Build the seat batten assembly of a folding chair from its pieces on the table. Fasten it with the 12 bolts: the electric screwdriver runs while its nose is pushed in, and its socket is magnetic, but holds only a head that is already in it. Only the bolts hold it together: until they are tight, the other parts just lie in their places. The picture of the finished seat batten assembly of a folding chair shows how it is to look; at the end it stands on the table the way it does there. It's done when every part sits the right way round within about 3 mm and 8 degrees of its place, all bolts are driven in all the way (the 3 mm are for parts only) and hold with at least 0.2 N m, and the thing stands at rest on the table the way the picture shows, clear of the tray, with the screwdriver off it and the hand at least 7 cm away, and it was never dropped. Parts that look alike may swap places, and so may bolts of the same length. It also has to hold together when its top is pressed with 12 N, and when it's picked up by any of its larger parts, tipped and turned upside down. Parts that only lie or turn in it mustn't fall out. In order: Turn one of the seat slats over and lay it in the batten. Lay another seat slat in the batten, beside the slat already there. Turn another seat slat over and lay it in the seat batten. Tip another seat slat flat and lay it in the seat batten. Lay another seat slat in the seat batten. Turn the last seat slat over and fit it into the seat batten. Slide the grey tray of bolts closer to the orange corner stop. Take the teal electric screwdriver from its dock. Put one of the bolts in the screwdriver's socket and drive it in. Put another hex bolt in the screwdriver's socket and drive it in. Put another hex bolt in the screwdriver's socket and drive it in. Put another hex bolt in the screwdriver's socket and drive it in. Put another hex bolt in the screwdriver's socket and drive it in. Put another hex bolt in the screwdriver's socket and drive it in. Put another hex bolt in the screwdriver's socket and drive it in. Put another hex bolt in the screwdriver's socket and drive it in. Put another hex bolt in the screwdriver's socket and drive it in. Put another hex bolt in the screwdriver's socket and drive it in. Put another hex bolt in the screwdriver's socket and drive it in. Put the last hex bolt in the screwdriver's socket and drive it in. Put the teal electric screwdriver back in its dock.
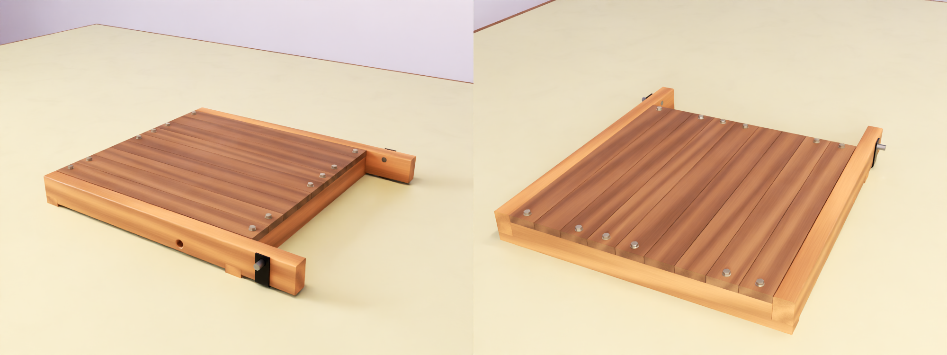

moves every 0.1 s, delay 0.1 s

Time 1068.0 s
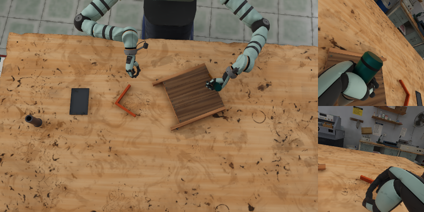C576 R474841377543580458447485417000t515533590i516542591m506537559e403827446 L561827362401514500490429570000t512456599i519460602m504469598e634828442

L499498502
L499499503
L498501504e497507499
L498502504
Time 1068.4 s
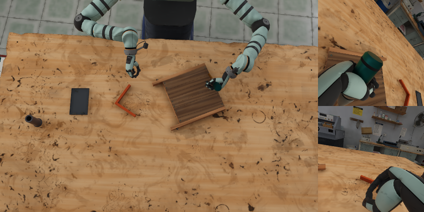C576 R474841377543580458447485417000t515533590i516542591m506537559e403827446 L561828362401514500490430570000t512456599i519460602m504469598e634829443

L498503504
L499502505
L499500505
L499500504
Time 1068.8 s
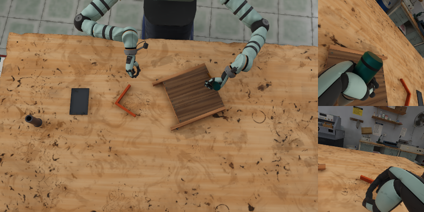C576 R474841377543580458447485417000t515533590i516542591m506537559e403827446 L560830364401514500490430570000t512456599i519460602m504469598e634830444

L499500504
L499500503
L499500503
hold
